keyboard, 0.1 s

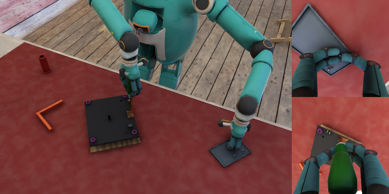R -61 741 780, -2 100 -2, 67 0 -74, 19, tips 0 -18 145, 12 19 146, -12 16 146. L 372 914 641, 0 100 0, 24 0 97, 4, tips 0 11 129, 12 -10 130, -12 -10 130. Base. Camera 918, 0 70 71, 100 -1 0

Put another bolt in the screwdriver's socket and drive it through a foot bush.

R> x15
